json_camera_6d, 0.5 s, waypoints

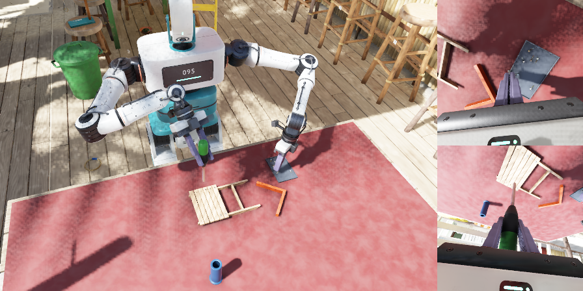R -48 51 1199, 39 90 22, 78 -44 44, 35. L 263 98 1492, -17 75 64, 58 -44 68, 2. Base. Camera 1186, 1 -69 -72
{"right": {"position": [-0.048, 0.051, 1.199], "rotation": [-0.490, -0.001, 0.872, 0.781, -0.444, 0.439], "gripper": 0.035}, "left": {"position": [0.263, 0.098, 1.492], "rotation": [-0.794, -0.487, 0.363, 0.583, -0.443, 0.682], "gripper": 0.002}, "base": [0.000, 0.000, 0.000]}

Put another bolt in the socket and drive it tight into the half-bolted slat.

{"right": {"position": [0.002, 0.044, 1.213], "rotation": [-0.490, 0.000, 0.872, 0.781, -0.444, 0.439], "gripper": 0.000}, "left": {"position": [0.154, 0.127, 1.435], "rotation": [-0.808, -0.530, -0.257, -0.056, -0.365, 0.929], "gripper": 0.000}, "base": [0.000, 0.000, 0.000]}
